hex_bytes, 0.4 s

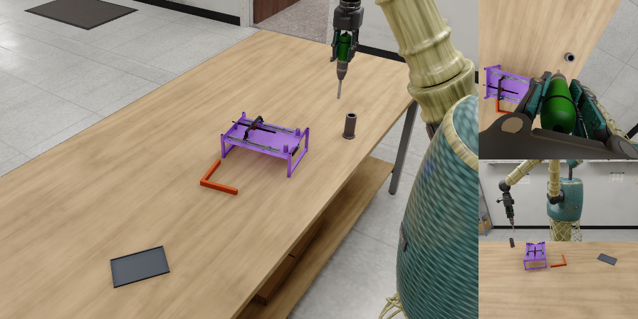R 322 602 1344, 0 100 0, 89 0 -46, 35. Base. Camera 946, -2 61 79, 100 3 0

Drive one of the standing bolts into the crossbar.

4A257F7D1800800800C5F800800800
